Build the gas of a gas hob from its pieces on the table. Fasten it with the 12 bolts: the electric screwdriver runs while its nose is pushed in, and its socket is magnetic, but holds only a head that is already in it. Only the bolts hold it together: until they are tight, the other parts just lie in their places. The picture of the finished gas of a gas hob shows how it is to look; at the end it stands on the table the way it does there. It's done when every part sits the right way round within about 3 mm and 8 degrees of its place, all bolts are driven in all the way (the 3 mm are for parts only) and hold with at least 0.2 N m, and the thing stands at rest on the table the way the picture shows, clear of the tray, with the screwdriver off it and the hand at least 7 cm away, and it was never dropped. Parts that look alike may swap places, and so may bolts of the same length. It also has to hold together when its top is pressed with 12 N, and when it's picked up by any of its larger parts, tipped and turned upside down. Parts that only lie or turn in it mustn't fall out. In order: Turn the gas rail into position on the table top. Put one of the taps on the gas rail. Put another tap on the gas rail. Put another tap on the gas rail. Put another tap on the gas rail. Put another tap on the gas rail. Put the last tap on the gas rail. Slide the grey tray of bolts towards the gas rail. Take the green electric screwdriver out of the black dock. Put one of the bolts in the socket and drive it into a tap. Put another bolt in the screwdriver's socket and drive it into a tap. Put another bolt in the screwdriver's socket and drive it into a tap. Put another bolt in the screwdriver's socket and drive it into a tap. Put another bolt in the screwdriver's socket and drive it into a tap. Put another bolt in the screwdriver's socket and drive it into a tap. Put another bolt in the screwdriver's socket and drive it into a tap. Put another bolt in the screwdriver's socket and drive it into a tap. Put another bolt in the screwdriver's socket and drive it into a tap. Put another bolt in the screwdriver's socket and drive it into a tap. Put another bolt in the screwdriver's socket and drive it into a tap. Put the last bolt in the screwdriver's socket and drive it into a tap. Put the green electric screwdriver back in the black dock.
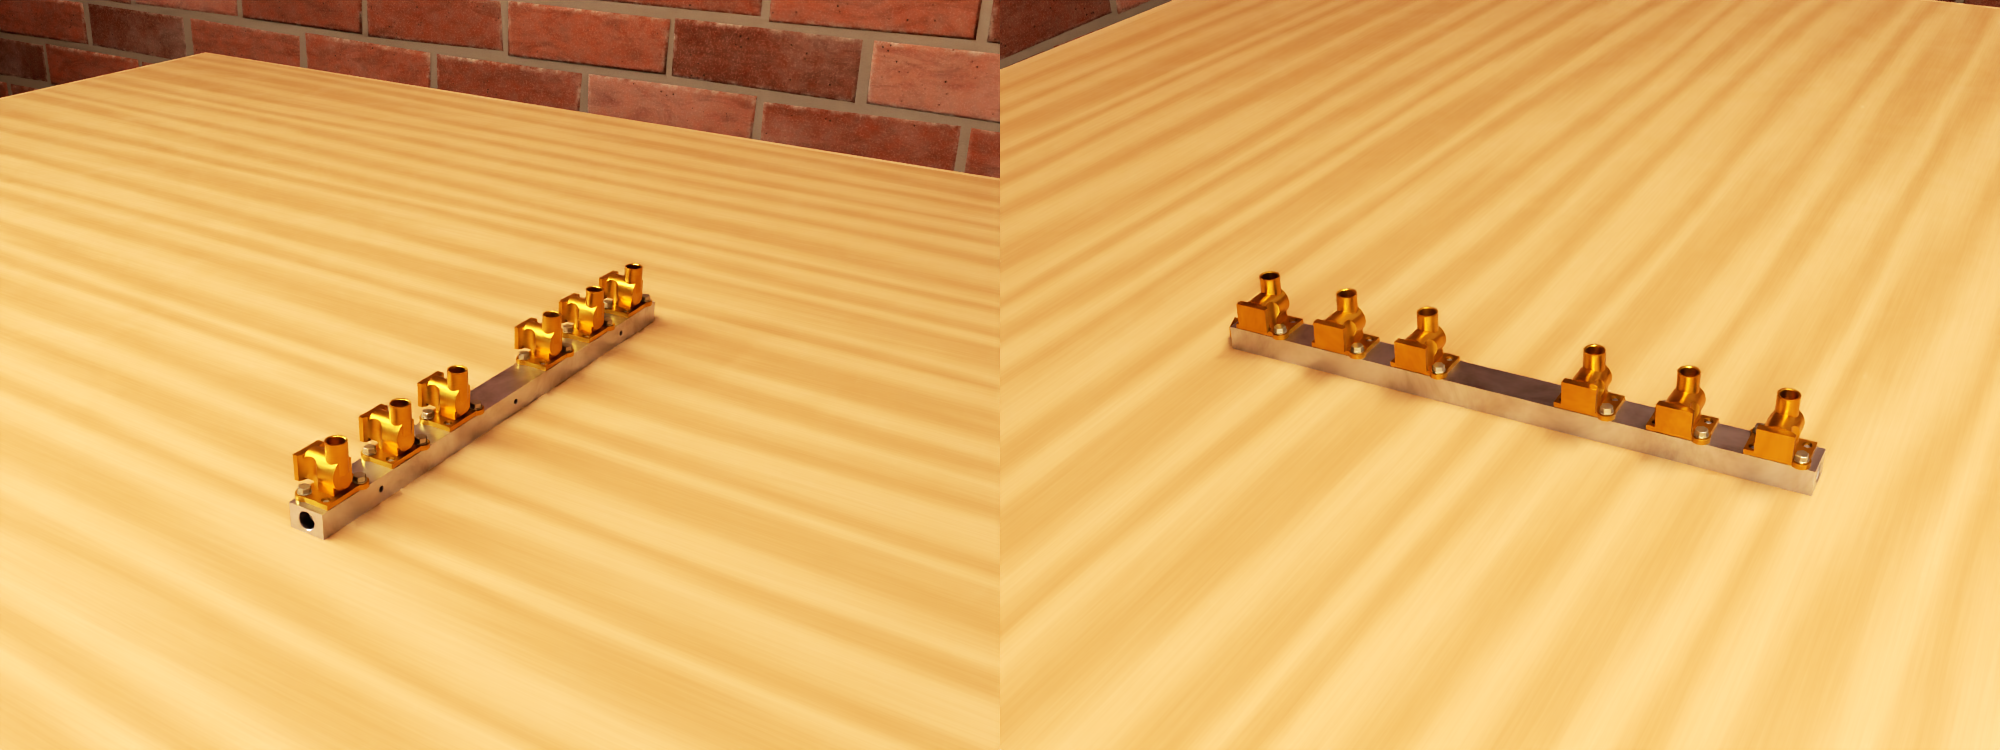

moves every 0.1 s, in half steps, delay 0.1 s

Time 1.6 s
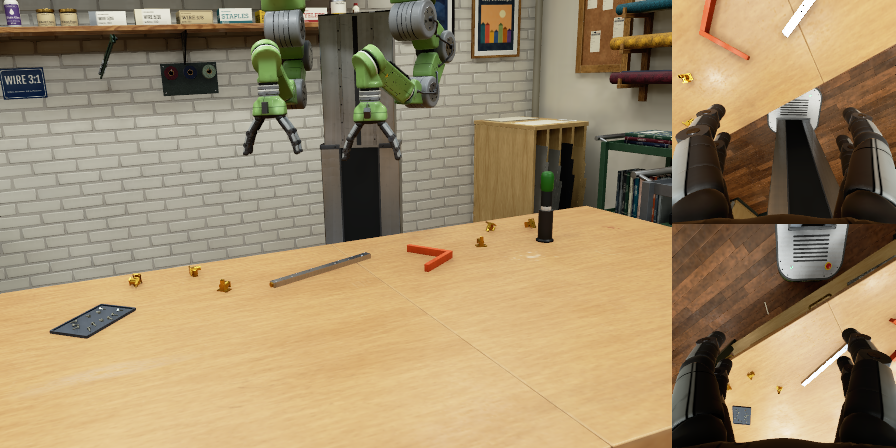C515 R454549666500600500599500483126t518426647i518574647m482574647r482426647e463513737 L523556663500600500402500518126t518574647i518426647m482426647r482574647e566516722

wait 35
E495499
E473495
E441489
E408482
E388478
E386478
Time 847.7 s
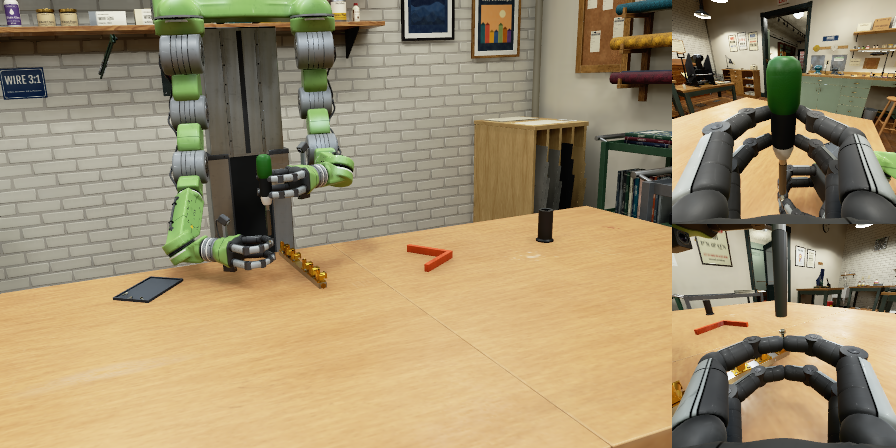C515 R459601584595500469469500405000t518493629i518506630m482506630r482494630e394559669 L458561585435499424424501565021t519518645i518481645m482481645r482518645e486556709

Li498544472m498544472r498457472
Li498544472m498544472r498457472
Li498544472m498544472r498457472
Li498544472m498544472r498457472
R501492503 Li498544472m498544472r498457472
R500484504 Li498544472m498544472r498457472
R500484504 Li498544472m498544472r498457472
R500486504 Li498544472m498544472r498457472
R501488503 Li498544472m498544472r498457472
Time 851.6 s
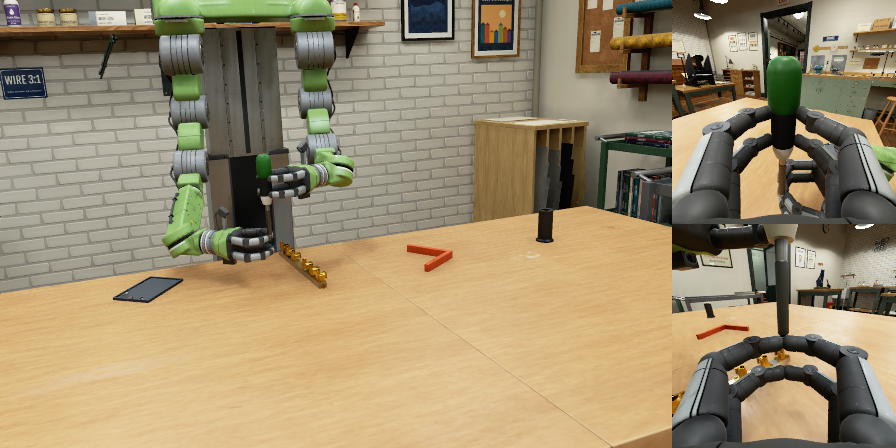C515 R459596584595500469469500405000t518493630i518506630m482506630r482494630e394559672 L458561585435498424424501565021t519518645i518481645m482481645r482518645e486556709

R497498503 Li498544471m498544471r498457472
R497498501 Li498544471m498544471r498457472
R500498500 Li498544472m498544472r498457472
R501496498 Lt500470484i498544471m498544471r498457472
R503496499 Li498544471m498544471r498457472
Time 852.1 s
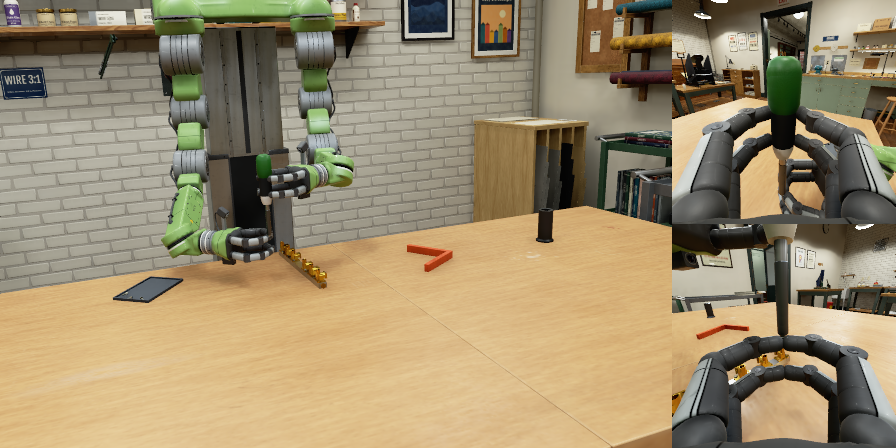C515 R459596584595500469469500405000t518493630i518506630m482506630r482494630e393559671 L458561585435498424424501565021t519518645i518481645m482481645r482518645e486556709

R504498501 Li498544471m498544471r498457472
R502498505 Li498544471m498544471r498457472
Li498544471m498544471r498457472
R499496504 Li498544471m498544471r498457472
Li498544471m498544471r498457472
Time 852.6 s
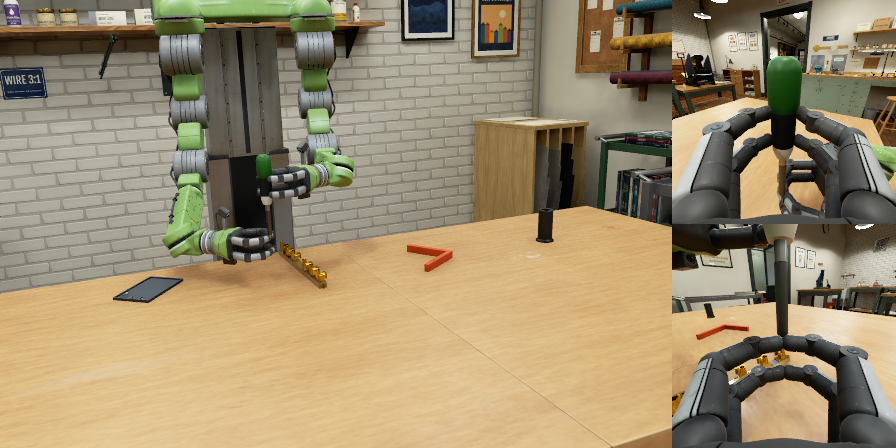C515 R459596584595500469469500405000t518493630i518506630m482506630r482494630e393559672 L458561585435499424424501565021t519518645i518481645m482481645r482518645e486556709

Li498544471m498544471r498457472
Li498544471m498544472r498457472
Li498544471m498544471r498457472
Li498544471m498544471r498457472
Li498544471m498544471r498457472
Li498544471m498544471r498457472
Rt500505497i500491493m500490494r500510494 Li498544471m498544471r498457472
R499494502t500510493i500483487m500482488r500518488 Li498544471m498544471r498457472
R500492500t500517487i500475478m500474478r500526478 Li498544471m498544472r498457472
R500488500t500518486i500473476m500472476r500528476 Li498544471m498544472r498457472
R499488502t500518486i500472475r500528476 Li498544471m498544472r498457472
R499490502 Li498544471m498544471r498457472
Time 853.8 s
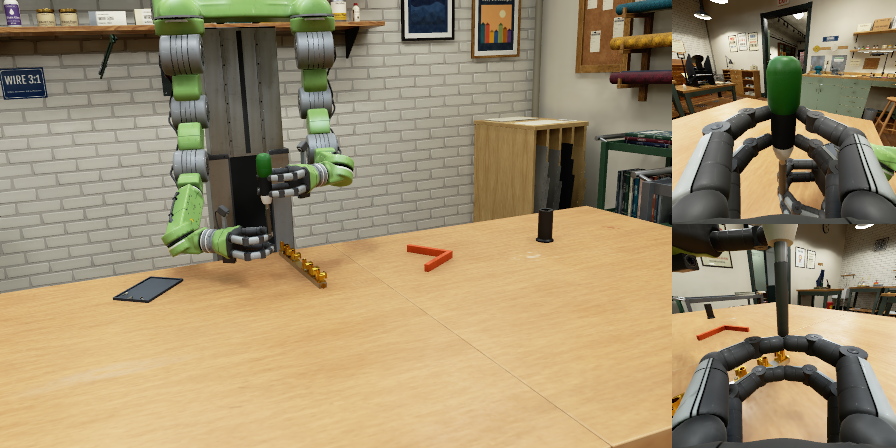C515 R459595584595500469469500405000t518494630i518507630m482505629r482495629e393559672 L458560585435498424424501565021t519518645i518481645m482481645r482518645e486556709

Li498544471m498544472r498457472
Li498544471m498544472r498457472
Li498544471m498544472r498457472
R499498502 Li498544471m498544472r498457472
R499500502 Li498544471m498544472r498457472
R499502502 Li498544471m498544472r498457472
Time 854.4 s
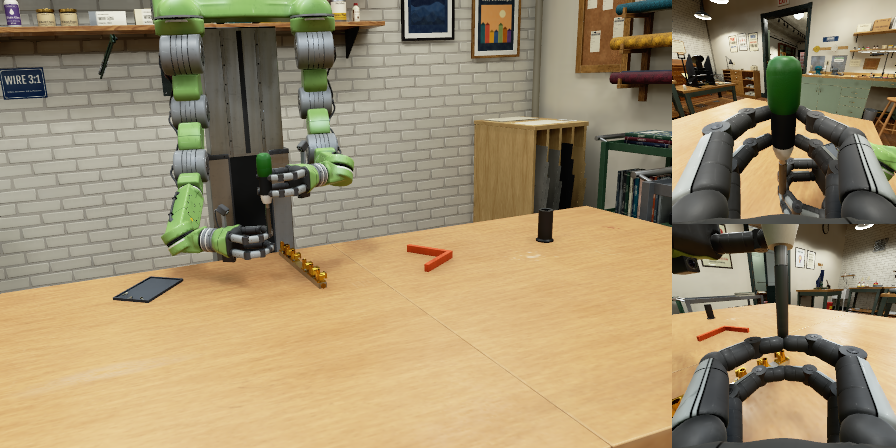C515 R459595584595500469469500405000t518494630i518506630m482505630r482495630e393559672 L458560585435498424424501565021t519518645i518481645m482481645r482518645e486556709

R501502503 Li498544471m498544472r498457472
Li498544471m498544471r498457472
Li498544471m498544471r498457472
Li498544471m498544471r498457472
Li498544471m498544471r498457472
Li498544471m498544471r498457472
Li498544471m498544471r498457472
Li498544471m498544471r498457472
Li498544471m498544471r498457472
Rt501514490i500477482m500478483r500522483 Li498544471m498544471r498457472
Rt500505497i500491495m500491495r500509495 Li498544471m498544471r498457472
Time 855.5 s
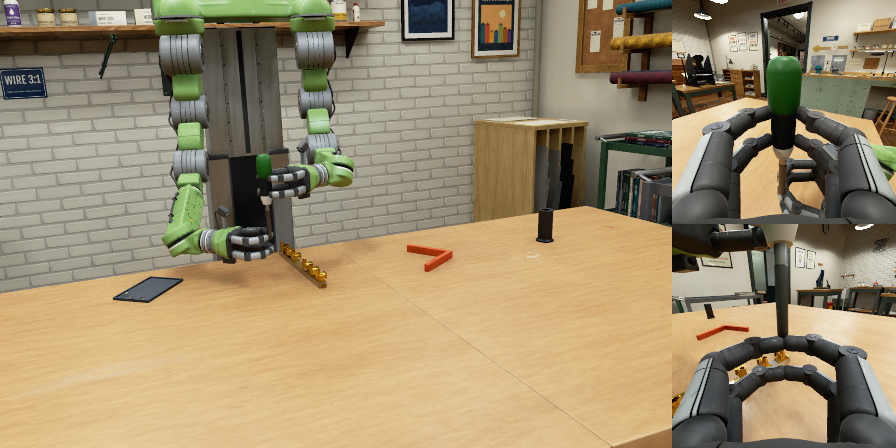C515 R459595584595500469469500405000t518494630i518506630m482505630r482495630e393559672 L458561585435498424424501565021t519518645i518481645m482481645r482518645e486556709

Rt500499500i500500501m500499500r500501500 Li498544471m498544471r498457472
Rt500499500i500501500m500501500r500499500 Li498544471m498544471r498457472
Rt500498500i500502500m500501500r500499500 Li498544471m498544471r498457472
Rt500497500i500504500m500502499r500498499 Li498544471m498544471r498457472
Rt500494500i500507500m500506499r500494499 Li498544471m498544471r498457472
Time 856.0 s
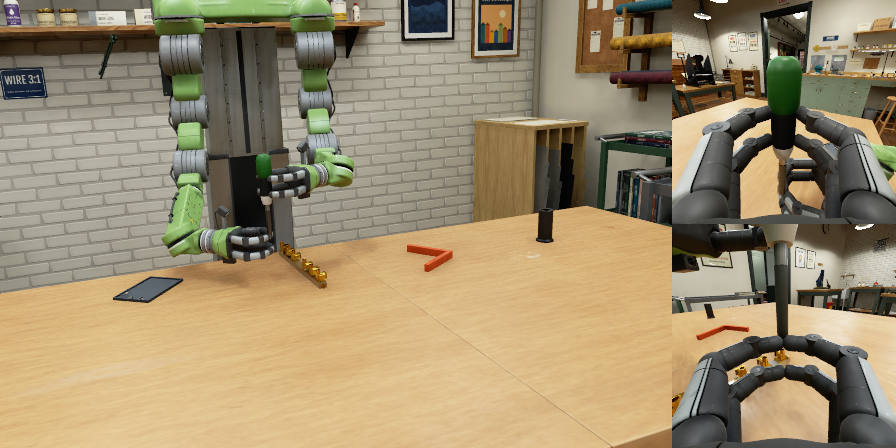C515 R459595584595500469469500405000t518492630i518507630m482507631r482493631e393559672 L458561585435499424424501565021t519518645i518481645m482481645r482518645e486556709

Rt500493500i500511500m500508500r500492500 Li498544471m498544471r498457472
Ri500511500 Li498544471m498544471r498457472
Ri500505500 Li498544471m498544471r498457472
Ri500500501m500502500r500498500 Li498544471m498544471r498457472
Li498544471m498544471r498457472
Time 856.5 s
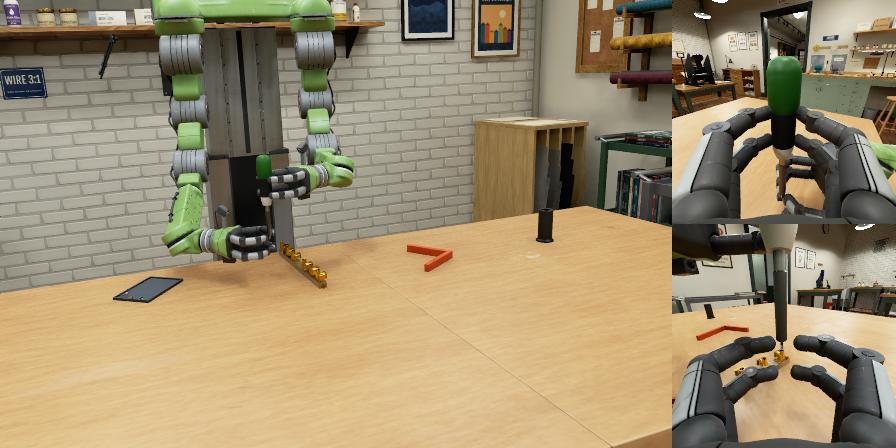C515 R459595584595500469469499405017t518484630i518518630m482515631r482485630e393559672 L458561585435499424424501565021t519518645i518481645m482481645r482518645e486556709

R499502504t500498500i500501500m500503500r500497500 Li498544471m498544471r498457472
R495512507t500493500i500506500m500507500r500492500 Li498544471m498544471r498457472
R491522507t500498500i500502500m500503500r500497500 Li498544471m498544471r498457472
R491524507t500494500i500506500m500506500r500494500 Li498544471m498544471r498457472
R491520505t500492500i500508500m500508500r500492500 Li498544471m498544471r498457472
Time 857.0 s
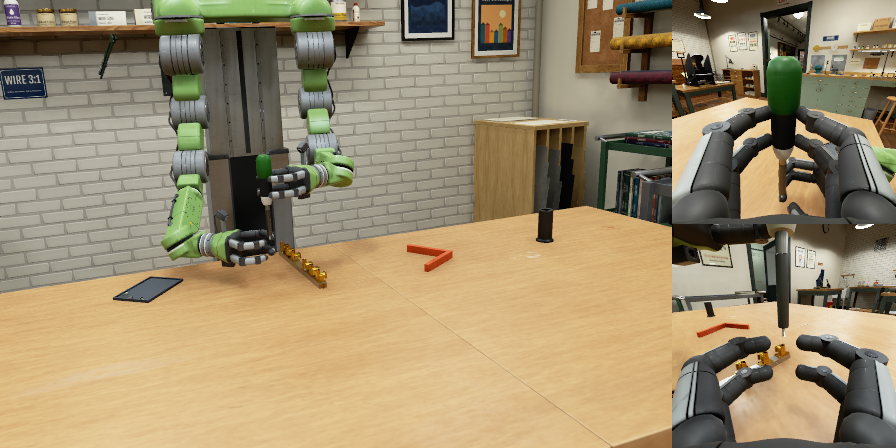C515 R458598585595500469469500405024t518480630i518520631m482520630r482480630e393559671 L458561585435499424424501565021t519518645i518481645m482481645r482518645e486556709

Li498544471m498544471r498457472
R499502504r500495500 Li498544471m498544471r498457472
Li498544471m498544471r498457472
Li498544471m498544471r498457472
R500498500 Li498544471m498544471r498457472
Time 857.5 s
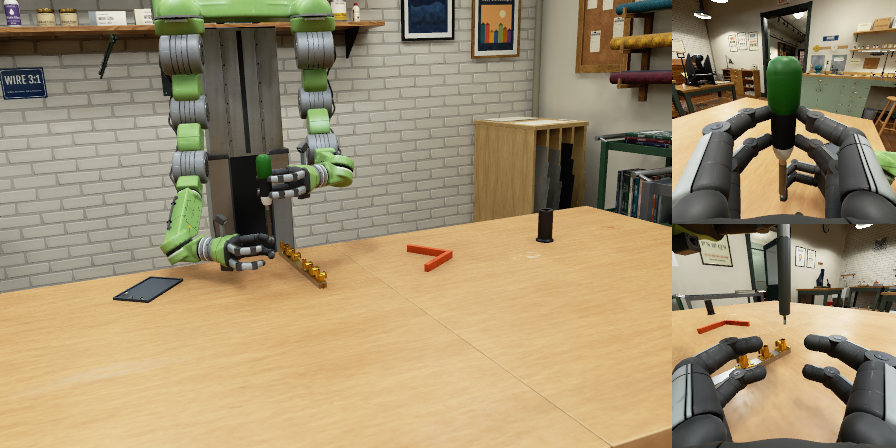C515 R457601586595500469469499405040t518472630i518528631m482528631r482472631e393560671 L458561585435499424424501565021t519518645i518481645m482481645r482518645e486556709

Li498544471m498544471r498457472
Li498544471m498544471r498457472
Li498544471m498544471r498457472
Li498544471m498544471r498457472
Li498544471m498544471r498457472
Li498544471m498544471r498457472
Li498544471m498544471r498457472
Li498544471m498544471r498457472
Li498544471m498544471r498457472
Li498544471m498544471r498457472
Li498544471m498544471r498457472
Li498544471m498544471r498457472
Li498544471m498544471r498457472
Li498544471m498544471r498457472
Li498544471m498544471r498457472
Li498544471m498544471r498457472
Li498544471m498544471r498457472
Li498544471m498544471r498457472
Li498544471m498544471r498457472
Li498544471m498544471r498457472
R497498503 L501498503i498544471m498544471r498457472
R489498506 L510500506498502499500i498544471m498544471r498457472
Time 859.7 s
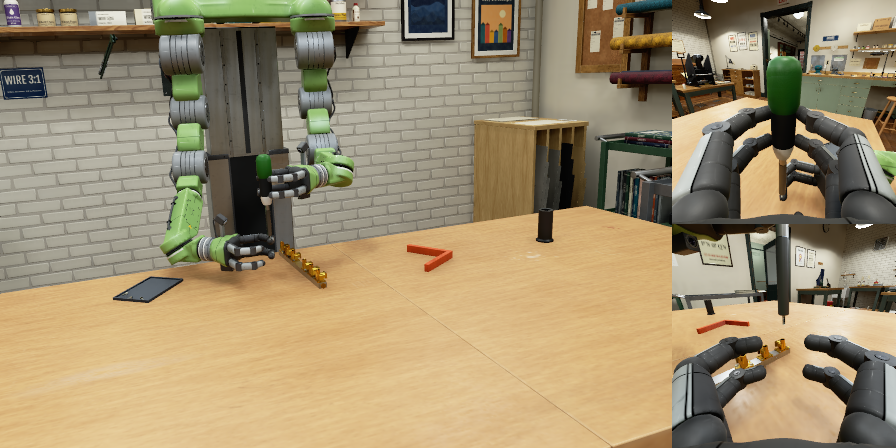C515 R457601585595500469469500405040t518472630i518528631m482528631r482472631e393560670 L458561585435499424424501565021t519518645i518481645m482481645r482518645e486556709

R479498509 L523506513496504499500i498544471m498544471r498457472
R474500511 L538510519494508498500i498544471m498544471r498457472
R471500508499500502500t500502500i500499500m500499500r500501500 L549516523493512497500i498544471m498544471r498457472
R469498503499500508500 L558520527491514494500i498544471m498544471r498457472
R464496494499498519500t500504500i500496500m500497500r500503500 L562522528491516494500i498544471m498544471r498457472
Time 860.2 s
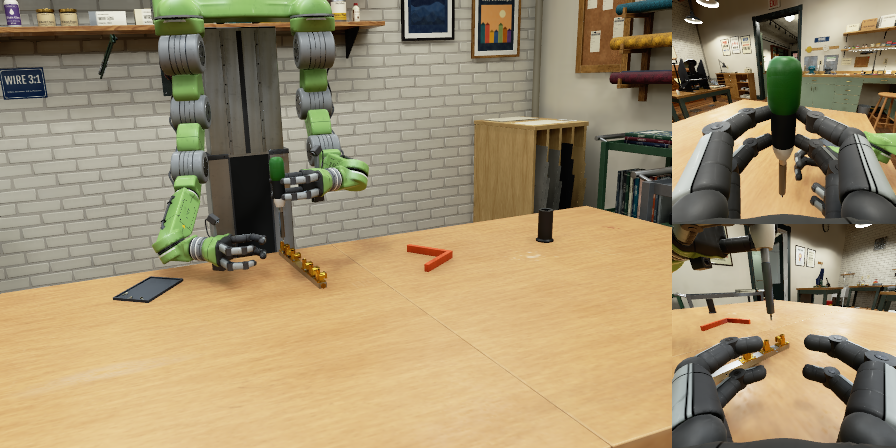C515 R451601587595501469469499405039t518473630i518528631m482528631r482472631e392560672 L467564589430497429429505570021t519518645i518481645m482481645r482518645e488556708

R450496491498496532500t500503499i500495498m500496498r500504498 L561522526491516494500i498544471m498544471r498457472
R432498488497496542500t500508497i500487495m500487495r500513495 L555522524493514495500i498544471m498544471r498457472
R417500482495494552500t500514494i500479489m500479489r500521489 L540534518495510496500i498544471m498544471r498457472
R408502477496492559500t500514493i500480489m500479489r500521489 L525544514496506499500i498544471m498544471r498457472
R402502477498492561500t500514494i500481490m500481490r500519490 L512546507i498544471m498544471r498457472
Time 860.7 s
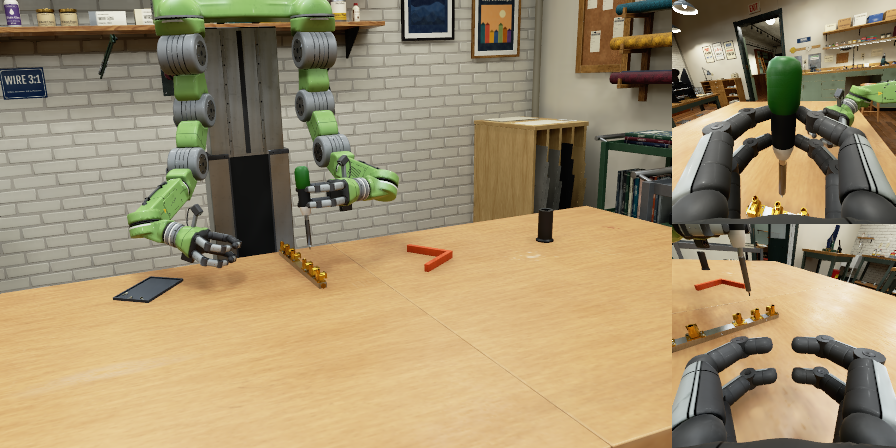C515 R434602583590533472475486404010t518485626i518511624m482511623r482489623e390558674 L480572595422495437437513577021t519518645i518481645m482481645r482518645e494556702

R399502478498492561500t500510497i500488496m500488497r500512497 L504538501i498544471m498544471r498457472
R400502480498490559500t500509499i500490499m500486496r500513496 L499526502i498544471m498544471r498457472
R402502481500488560500t500510497i500489497m500485494r500515494 L499516504i498544471m498544471r498457472
R404504482503486559500t500509497i500489496m500487494r500514494 Li498544471m498544471r498457472
R407506481505484560500t500495505i500508506m500506505r500495505 Li498544471m498544471r498457472
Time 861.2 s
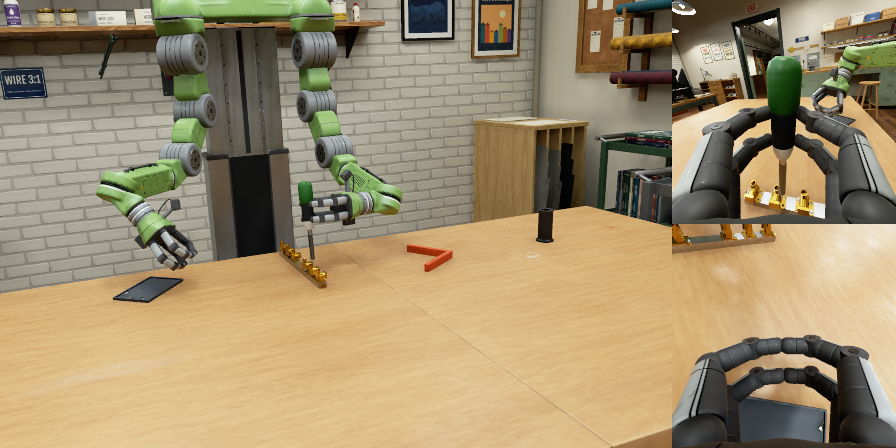C515 R407604578563574478494476403000t518493626i518504625m482506626r482493626e388553668 L481580596422495438438513577021t519518645i518481645m482481645r482518645e496557699

R407504481505482560500t500495504 L501498503i498544471m498544471r498457472
R407502481507480559500 Li498544471m498544471r498457472
R407502481510480557500 Li498544471m498544471r498457472
R409504480510480557500 Li498544471m498544471r498457472
R416504484509482555500 Li498544471m498544471r498457472
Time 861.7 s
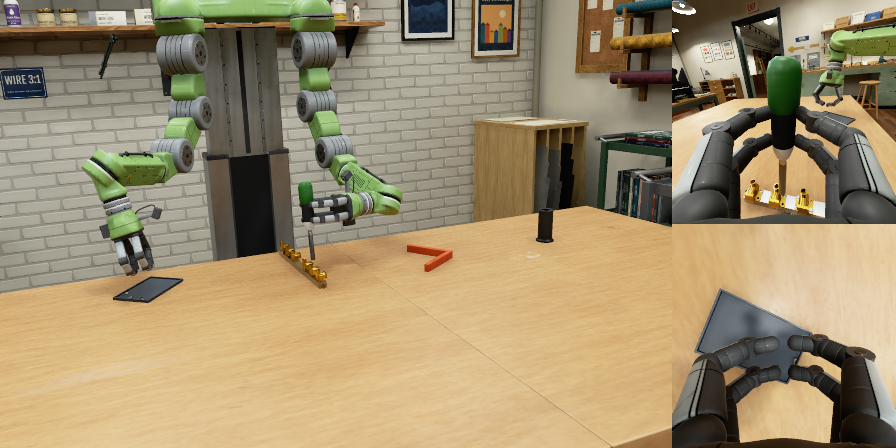C515 R381607573522597490520486403007t518488630i518512631m482512630r482489630e385549656 L481580596422495438438513577021t519518645i518481645m482481645r482518645e496557699

R427504489507484548500 Li498544471m498544471r498457472
R447520492506488534500 Li498544471m498544471r498457472
R468534494504490523500 Li498544471m498544471r498457472
R486536497 Li498544471m498544471r498457472
R497526501 Li498544471m498544471r498457472
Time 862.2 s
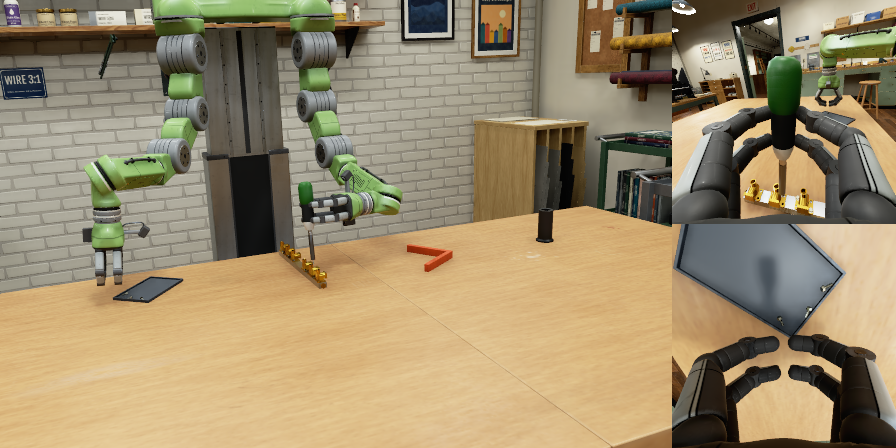C515 R365612570491600497533500406007t518488630i518512631m482512631r482489630e385548648 L481580596422495438438513577021t519518645i518481645m482481645r482518645e496557699

R501514503499500502500 Li498544471m498544471r498457472
Li498544471m498544472r498457473
Li498544471m498544472r498457473
Li498544471m498544471r498457472
Li498544471m498544471r498457472
Li498544471m498544471r498457472
Li498544471m498544472r498457473
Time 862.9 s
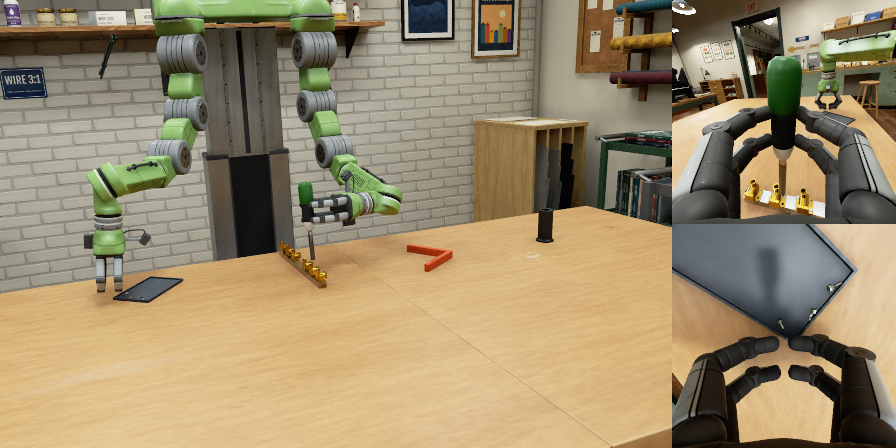C515 R365615570490599497533500406007t518488630i518512631m482512631r482489630e385549648 L481580596422495438438513577021t519518645i518481645m482481645r482518645e496557699

Li498544471m498544472r498457473
Li498544471m498544471r498457472
Li498544471m498544471r498457472
Li498544471m498544471r498457472
Li498544471m498544472r498457473
Li498544471m498544472r498457473
Li498544471m498544472r498457473
Li498544471m498544471r498457472
Li498544471m498544471r498457472
L499506502500502500500i498544471m498544472r498457473
L501514503i498544471m498544472r498457473
L502518501i498544471m498544472r498457473
L502516501i498544471m498544471r498457472
Li498544471m498544471r498457472
L499500502i498544471m498544472r498457473
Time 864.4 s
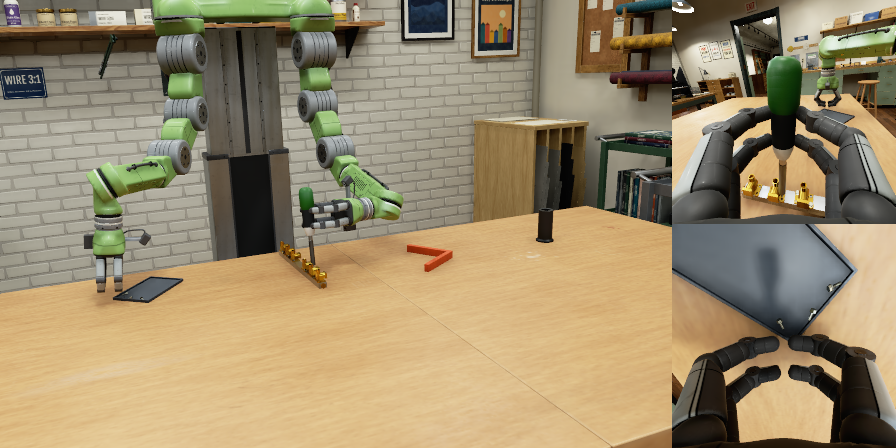C515 R365615570490599497533500406007t518488630i518512631m482512631r482489630e385549648 L481584596421495439439513578021t519518645i518481645m482481645r482518645e497556697

Li498544471m498544472r498457473
Li498544471m498544472r498457473
Li498544471m498544472r498457473
L501498503i498544471m498544472r498457473
Li498544471m498544472r498457473
Li498544471m498544472r498457473
Li498544471m498544472r498457473
Li498544471m498544472r498457473
Li498544471m498544472r498457473
Li498544471m498544472r498457473
Li498544471m498544472r498457473
Li498544471m498544472r498457473
Li498544471m498544472r498457473
Li498544471m498544472r498457473
L501502503i498544471m498544472r498457473
L501506503i498544471m498544472r498457473
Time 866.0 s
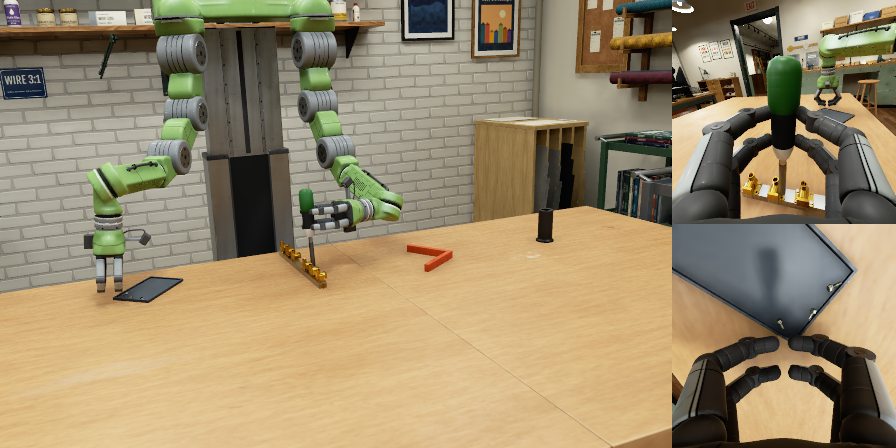C515 R365615570490599497533500406007t518488630i518512631m482512631r482489630e385549648 L481584595421495439439513578021t519518645i518481645m482481645r482518645e497556697

L499504504i498544471m498544472r498457473
Li498544471m498544472r498457473
L501498503i498544471m498544472r498457473
L504498500i498544471m498544472r498457473
L501500498i498544471m498544472r498457473
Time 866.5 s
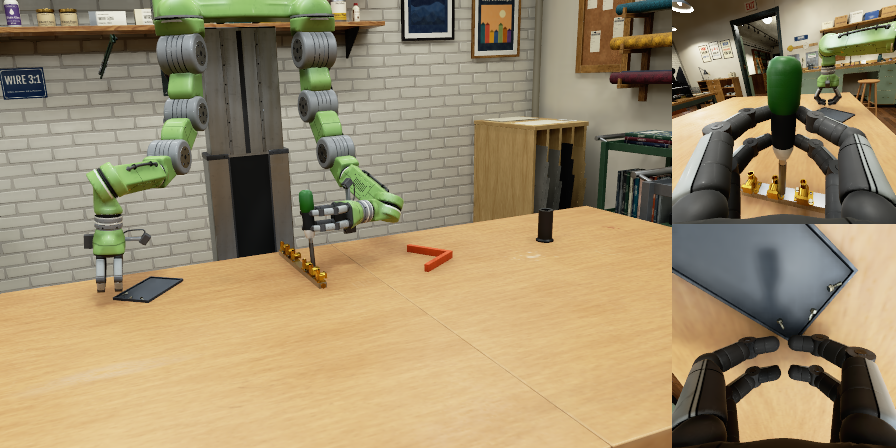C515 R365615570490599497533500406007t518488630i518512631m482512631r482489630e385549648 L481585596421495439439513578021t519518645i518481645m482481645r482518645e497556697

L496500499i498544471m498544472r498457472
L497498501i498544471m498544471r498457472
L500498504i498544471m498544472r498457473
Li498544471m498544472r498457473
Li498544471m498544472r498457473
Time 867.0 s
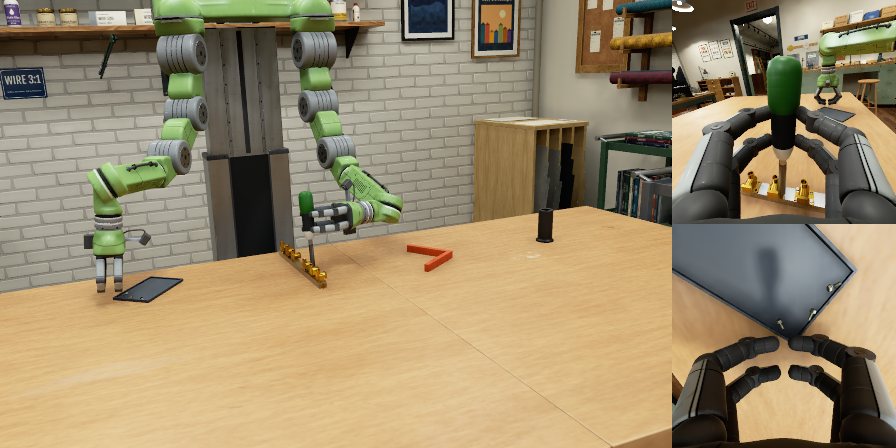C515 R365615570490599497533500406007t518488630i518512631m482512631r482489630e385549648 L481586595421495439439513578021t519518645i518481645m482481645r482518645e498556696

Li498544471m498544471r498457472
Li498544471m498544471r498457472
Li498544471m498544472r498457473
Li498544471m498544472r498457473
Li498544471m498544472r498457473
Li498544471m498544472r498457473
Li498544471m498544472r498457473
Li498544471m498544471r498457472
Li498544471m498544471r498457472
Li498544471m498544472r498457473
Li498544471m498544472r498457473
Li498544471m498544472r498457473
Li498544471m498544472r498457473
L503498499502500501500i498544471m498544472r498457473
L504498495506498502500i498544471m498544472r498457473
L506496491509498506500i498544471m498544472r498457473
L506496490510500506500i498544471m498544471r498457472
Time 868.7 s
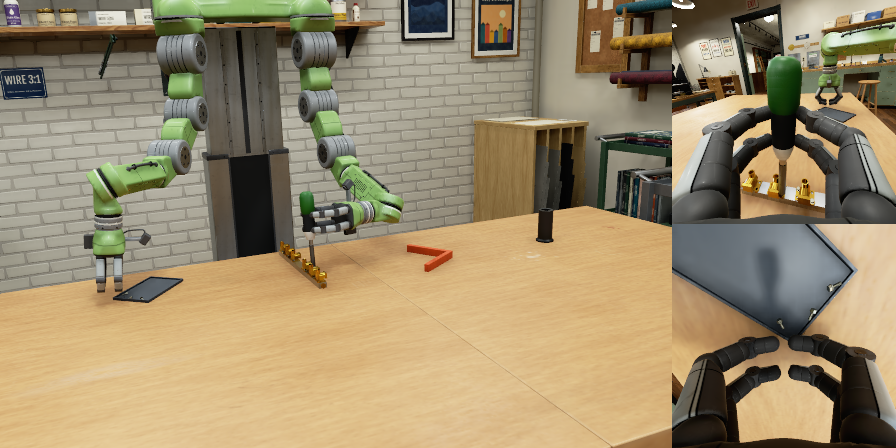C515 R365615570490599497533500406007t518488630i518512631m482512631r482489630e385549648 L482586594422496438438509578021t519518645i518481645m482481645r482518645e498556696

L506498490511500504500i498544471m498544472r498457473
L506498491511500504500i498544471m498544472r498457473
Li498544471m498544472r498457473
Li498544471m498544472r498457473
Li498544471m498544472r498457473
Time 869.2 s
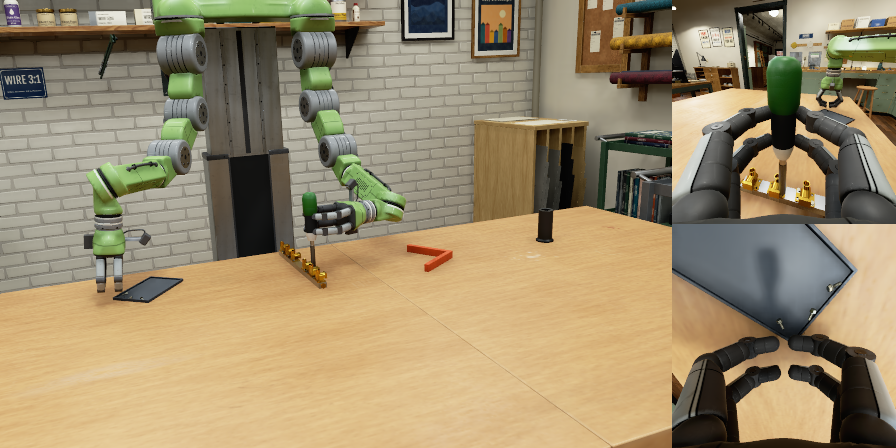C515 R365615570490599497533500406007t518488630i518512631m482512631r482489630e385549648 L483586592422498438438501578021t519518645i518481645m482481645r482518645e499555694

L499498502i498544471m498544472r498457473
Li498544471m498544472r498457473
Li498544471m498544472r498457473
L501498503i498544471m498544472r498457473
Li498544471m498544472r498457473
L501502503i498544471m498544472r498457473
L501508503i498544471m498544472r498457473
L500508504i498544471m498544472r498457473
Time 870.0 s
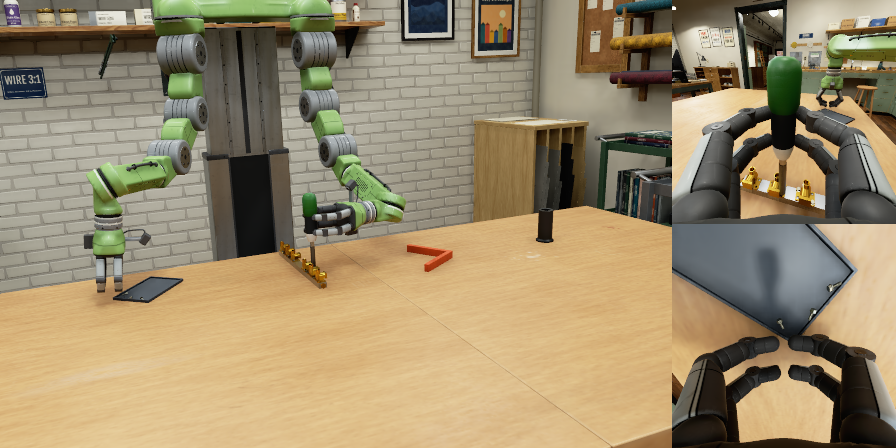C515 R365615570490599497533500406007t518488630i518512631m482512631r482489630e385549648 L483586592422498438438502578021t519518645i518481645m482481645r482519645e499555693

L500510504i498544471m498543472r498457472
L500510504i498544471m498544472r498457472
L501510503i498544471m498544472r498457472
Li498544471m498544472r498457472
L500508504i498544471m498544472r498457472
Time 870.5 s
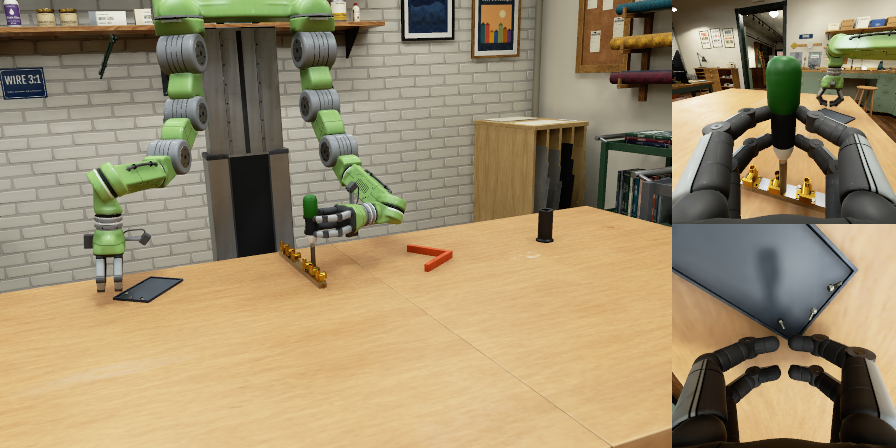C515 R365615570490599496533500406007t518488630i518512631m482512631r482489630e385549648 L483587592422498438438502578021t519518645i518481645m482481645r482519645e500555692

Li498544471m498543472r498456472
Li498544471m498543472r498457472
Li498544471m498544472r498457472
Li498544471m498544472r498457472
Li498544471m498544472r498457472
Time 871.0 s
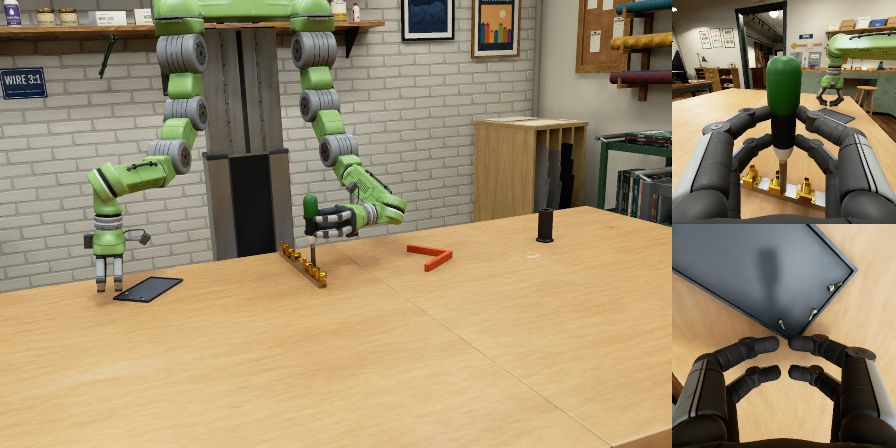C515 R365615570490599497533500406007t518488630i518512631m482512631r482489630e385549648 L483587592422498438438502578021t519518645i518481645m482481645r482519645e500555692

Li498544471m498544472r498457472
Li499544471m498543472r498457472
Li499544471m499544472r498457472
Li499544471m499544472r498457472
Li499544471m499544472r499457472
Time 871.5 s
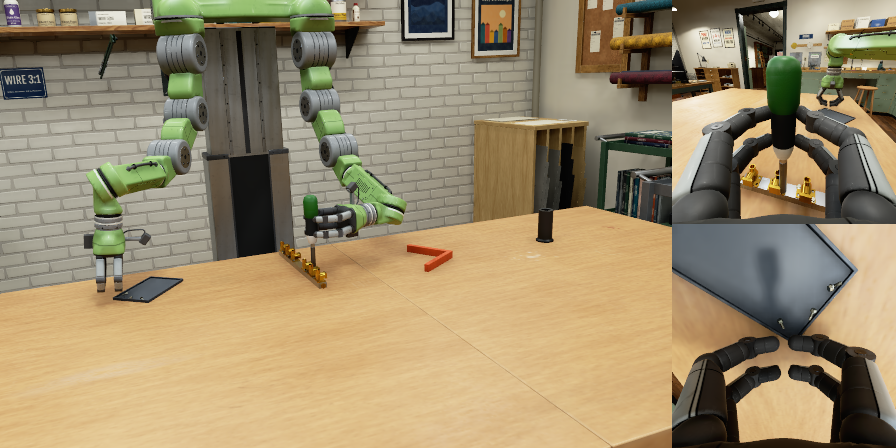C515 R365615570490599497533500406007t518488630i518512631m482512631r482489630e385549648 L483588592422498438438502578021t519518645i518481645m482481645r482519645e500555692

Li499544471m499544472r499457472
Li499544471m499544472r499457472
L500508504i499544471m499544472r499457472
Li499544471m499544472r499457472
Li499544471m499544472r499457472
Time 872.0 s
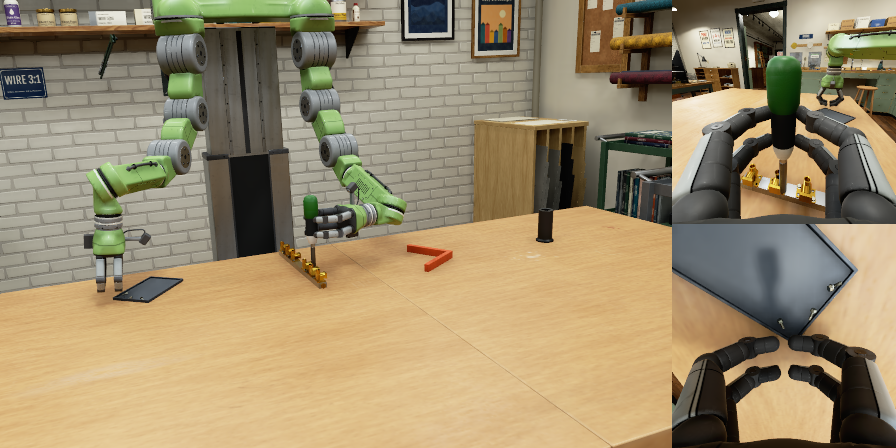C515 R365615570490599496533500406007t518488630i518512631m482512631r482489630e385549648 L483588592422497438438502578021t519518645i518481645m482481645r482519645e500555692

Li499544471m499544472r499457472
Li499544471m499544472r499457472
L500508504i499544471m499544472r499457472
Li499544471m499544472r499457472
Li499544471m499544472r499457472
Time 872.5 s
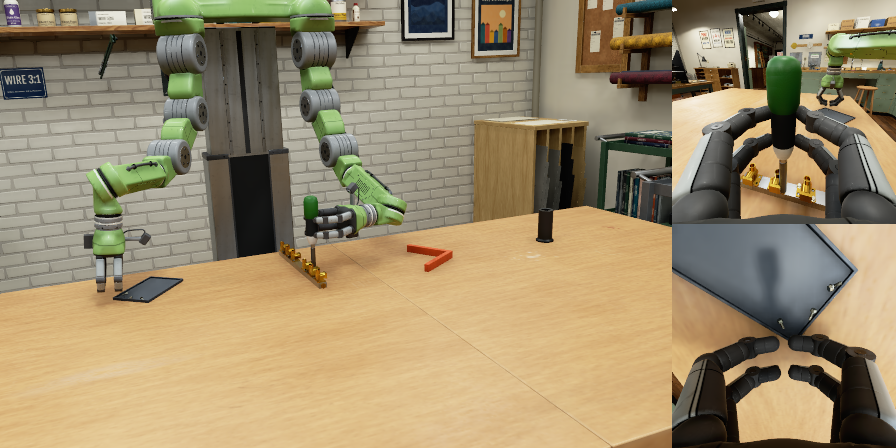C515 R365615570490599497533500406007t518488630i518512631m482512631r482489630e385549648 L483588592422497438438502578021t519518645i518481645m482481645r482519645e500555692

L499506504i499544471m499544472r499457472
Li499544471m499544472r499457472
Li499544471m499544472r499457472
Li499544471m499544472r499457472
Li499544471m499544472r499457472
